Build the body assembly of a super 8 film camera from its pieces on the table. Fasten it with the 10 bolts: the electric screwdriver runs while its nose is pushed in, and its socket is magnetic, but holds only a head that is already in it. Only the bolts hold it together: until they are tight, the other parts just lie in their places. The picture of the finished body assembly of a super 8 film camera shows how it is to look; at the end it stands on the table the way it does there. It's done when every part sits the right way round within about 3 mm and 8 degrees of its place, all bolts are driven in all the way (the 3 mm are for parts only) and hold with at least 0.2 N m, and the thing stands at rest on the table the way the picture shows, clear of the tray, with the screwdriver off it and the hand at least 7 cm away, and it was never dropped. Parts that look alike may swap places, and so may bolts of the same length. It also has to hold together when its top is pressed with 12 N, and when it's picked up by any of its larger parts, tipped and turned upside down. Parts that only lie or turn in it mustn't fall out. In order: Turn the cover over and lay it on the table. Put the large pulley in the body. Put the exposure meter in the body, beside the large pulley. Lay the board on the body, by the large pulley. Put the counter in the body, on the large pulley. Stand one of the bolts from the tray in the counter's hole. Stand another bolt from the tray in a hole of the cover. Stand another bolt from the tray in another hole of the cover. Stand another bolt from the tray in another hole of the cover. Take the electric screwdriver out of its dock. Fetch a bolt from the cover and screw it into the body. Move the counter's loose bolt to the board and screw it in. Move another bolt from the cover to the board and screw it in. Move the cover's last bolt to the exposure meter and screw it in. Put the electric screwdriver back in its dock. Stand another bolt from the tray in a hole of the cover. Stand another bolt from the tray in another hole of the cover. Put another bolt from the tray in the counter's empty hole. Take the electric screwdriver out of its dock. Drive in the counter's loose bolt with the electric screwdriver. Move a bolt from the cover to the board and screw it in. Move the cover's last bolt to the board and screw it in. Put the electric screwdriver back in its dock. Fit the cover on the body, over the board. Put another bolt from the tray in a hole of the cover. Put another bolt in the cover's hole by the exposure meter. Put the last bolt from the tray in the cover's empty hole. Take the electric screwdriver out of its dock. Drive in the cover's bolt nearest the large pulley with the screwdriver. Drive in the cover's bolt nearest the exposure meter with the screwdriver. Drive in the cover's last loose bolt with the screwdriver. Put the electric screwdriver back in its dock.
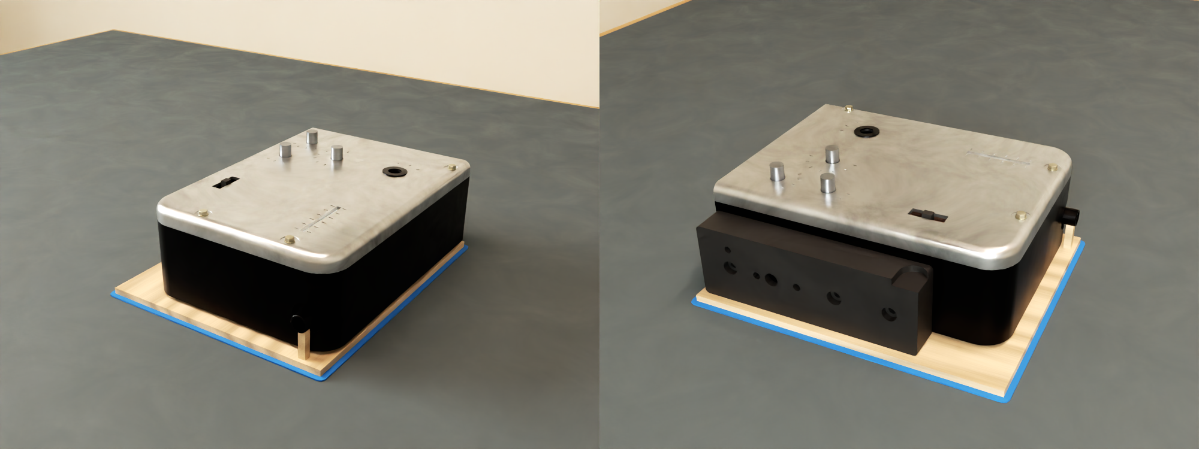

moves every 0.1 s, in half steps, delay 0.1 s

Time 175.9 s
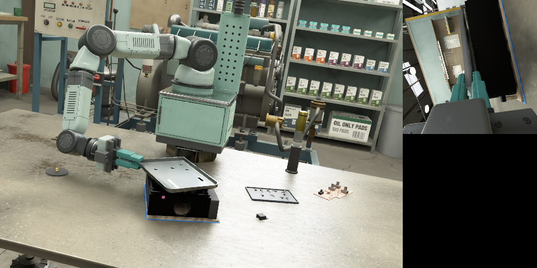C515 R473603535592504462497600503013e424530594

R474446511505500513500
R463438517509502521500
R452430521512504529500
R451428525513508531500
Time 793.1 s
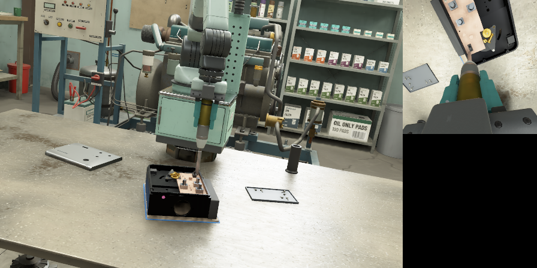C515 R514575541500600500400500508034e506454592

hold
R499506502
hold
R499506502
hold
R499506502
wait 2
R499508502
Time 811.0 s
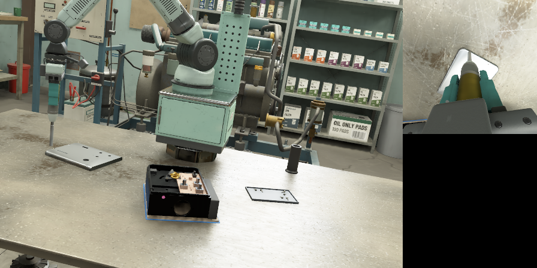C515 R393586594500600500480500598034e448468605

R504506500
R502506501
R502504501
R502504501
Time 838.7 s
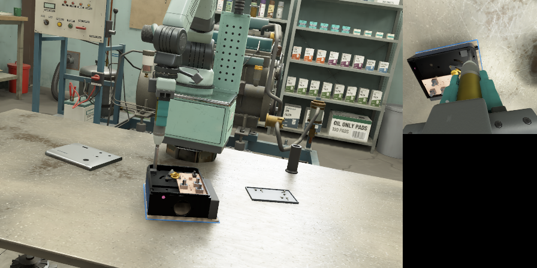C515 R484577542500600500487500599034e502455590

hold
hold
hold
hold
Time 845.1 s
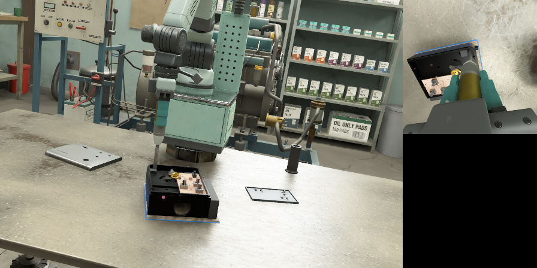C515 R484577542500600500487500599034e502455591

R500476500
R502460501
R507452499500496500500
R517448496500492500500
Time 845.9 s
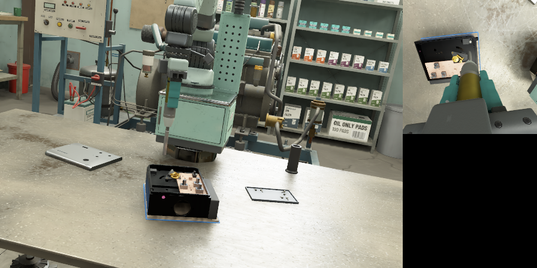C515 R493561541500600500471500596034e506449602

R601478497500448500500
R603482502500446500500
R604486506501446498500
R608488512501446498500
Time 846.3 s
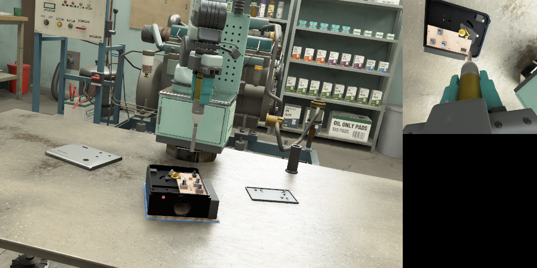C515 R515557541500600500436499577034e511448605

R605492518500448500500
R603494523500448500500
R602496532501446498500
R597496538501446498500
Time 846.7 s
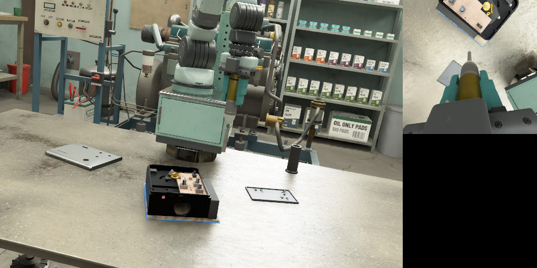C515 R538556545500600500411500546034e516448606

R593498543500448500500
R593498547500448500500
R592500554500446500500
R586500558501446498500
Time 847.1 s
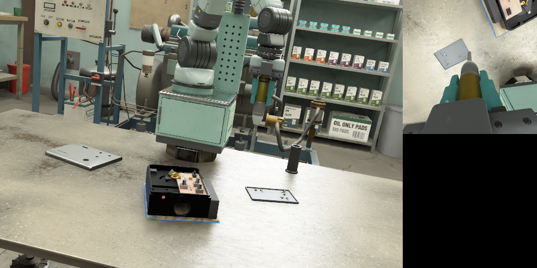C515 R558556555500600500400500507034e521448608

R582500564501446498500
R579498570500446500500
R576498573500448500500
R572498576500448500500
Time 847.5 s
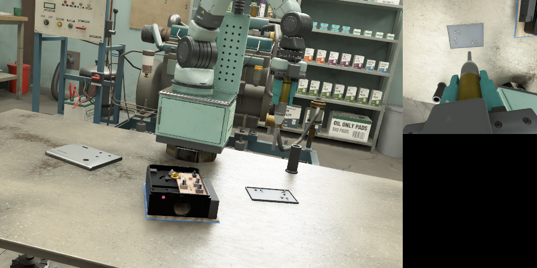C515 R576556569500600500406500467034e526448611

R568498580501448498500
R564496585501448498500
R559496592500448500500
R555498597500446500500
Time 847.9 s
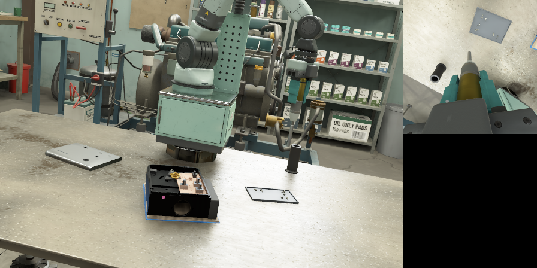C515 R592556590500600500429500430034e531448614

R549498594500448500500
R544498596501448498500
R536500595501450498500
R529504590500452500500
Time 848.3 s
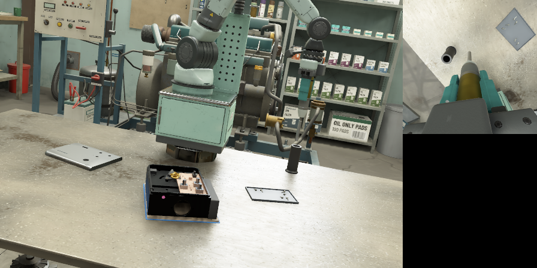C515 R600556608500600500457500410034e535449617

R521510574500460500500
R514518556502470501500
R508524534502482501500
R506526516500492500500
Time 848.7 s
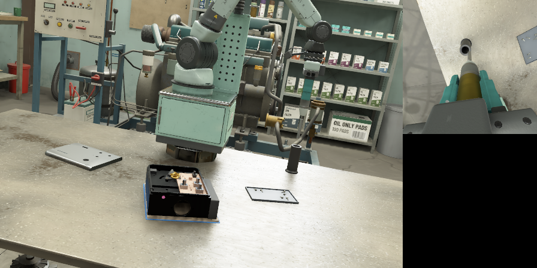C515 R604559623500600500483500401034e540451618

R505520504
R502512501
R501504498
hold
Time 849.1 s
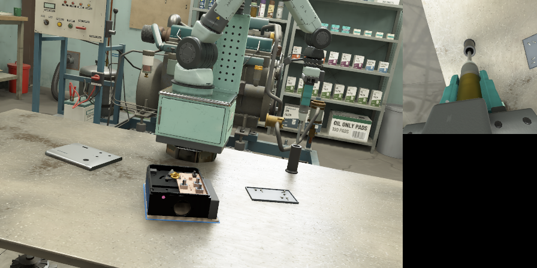C515 R605563624500600500485500401034e543452617

hold
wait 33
R500502500
R500506500
R502514501
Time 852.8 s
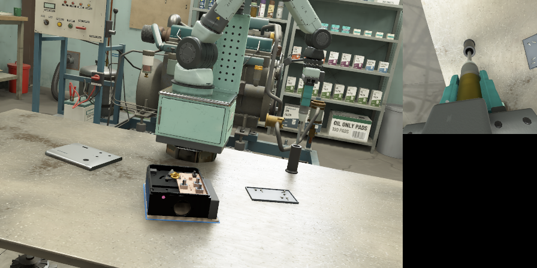C515 R605564624500600500485500401034e543452617

R502524501
R500536500
R501546498
R501554498
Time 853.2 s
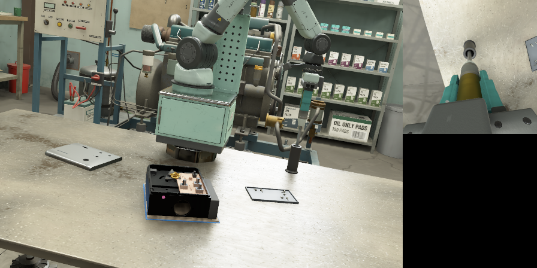C515 R605571624500600500485500401034e548456616

R501556498
R501552498
R500544500
R499530502
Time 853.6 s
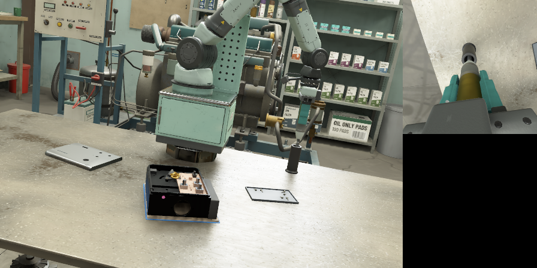C515 R605583624500600500485500401034e556461614

R499518502
R500506500
hold
hold
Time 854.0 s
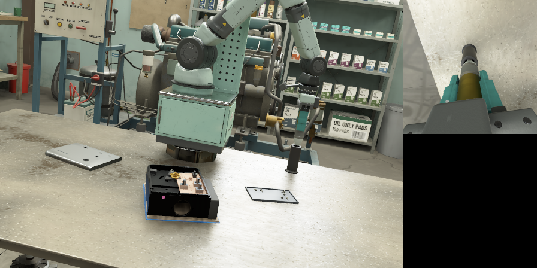C515 R605586624500600500485500401034e557462614

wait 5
R500500500
R500502500
R500504500
R500506500
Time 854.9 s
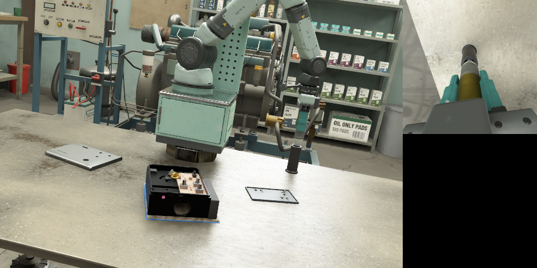C515 R605587624500600500485500401034e558463614

R499506502
R499508502
R500508500
R500506500
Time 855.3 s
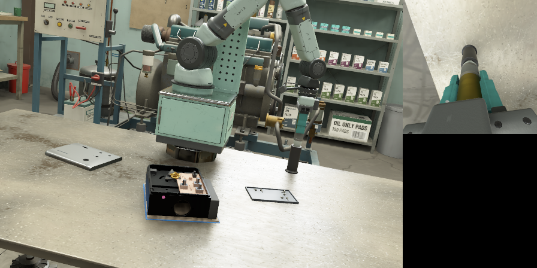C515 R605589624500600500485500401034e559464614

R500504500
R500504500
R500498500
hold
hold
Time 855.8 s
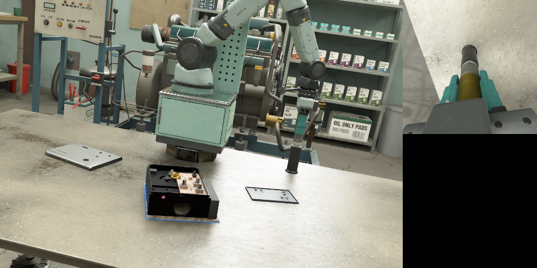C515 R605590624500600500485500401034e560464614

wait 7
R501500498500498500515
hold
R501500498500500500500
hold
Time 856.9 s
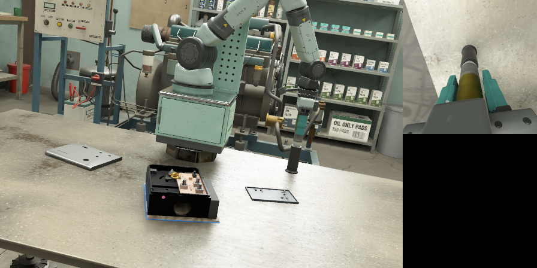C515 R605590624500600500485500401049e560464614

hold
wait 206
R500496500
R500486500
R501472503
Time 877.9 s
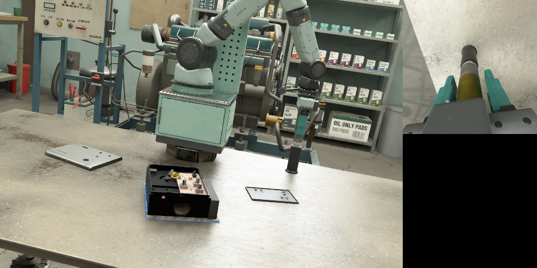C515 R605589624500600500485500401049e559463614

R501450503
R500434500
R501418498
R499420491503494499495
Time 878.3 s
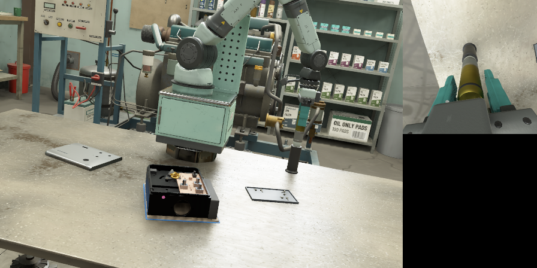C515 R605577624500600500485500401049e550457615

R497432477503484497500
R492450458507474494487
R486464436508462490500
R480476418512452488491
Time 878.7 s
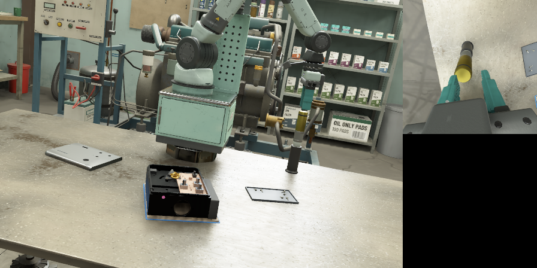C515 R604564617503600504500504400036e538452611

R478482408512444486500
R474486400511438483491
R470492396510436480500
R467504404510440482496
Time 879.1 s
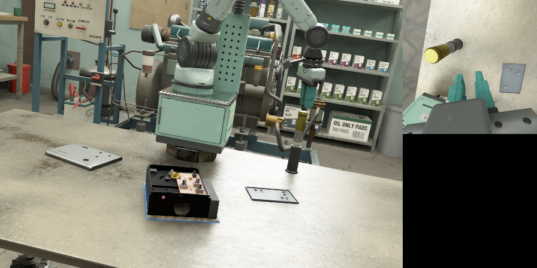C515 R598560594511598517547510412018e526455595

R471522410509446484500
R475542425508454486500
R479566437505460489500
R483584447502468490500
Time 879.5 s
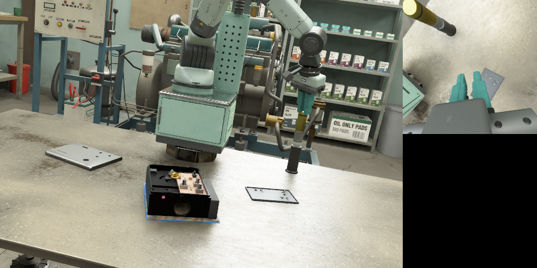C515 R593568578514595528576508435014e518467576

R487596458501474492500
R488600467501478492503
R487606473500482494500
R488606476500484494500
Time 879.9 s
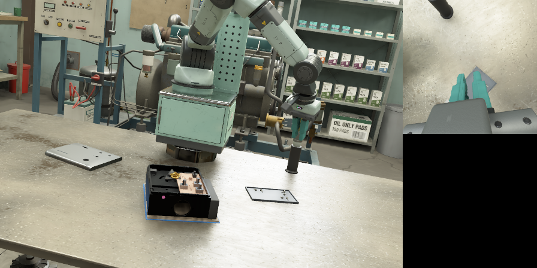C515 R590590570514594532586504450017e519484563

R490606478500484494496
R488602478500486496500
R489594480500488496500
R494572484502490496500
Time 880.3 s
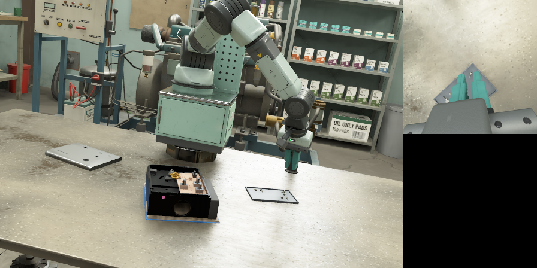C515 R587612565514593534591501460013e521501555

R495548487501494498500
R497528492498496499500
hold
hold
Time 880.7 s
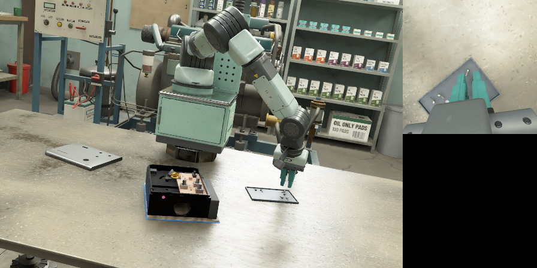C515 R587619563514593535593500463013e521508553

hold
R500500500
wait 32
R501500498503502497500
R503502499509504495500
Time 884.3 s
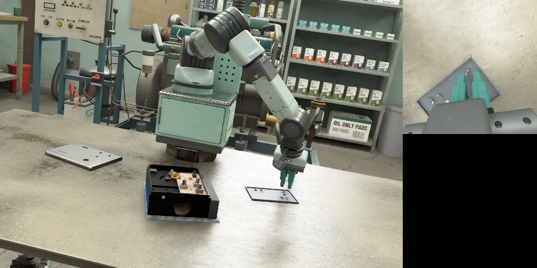C515 R587619563514593535593500463013e521508552

R503504499514508493500
R502506501520512489500
R500508500528516486500
R501506498531518483500
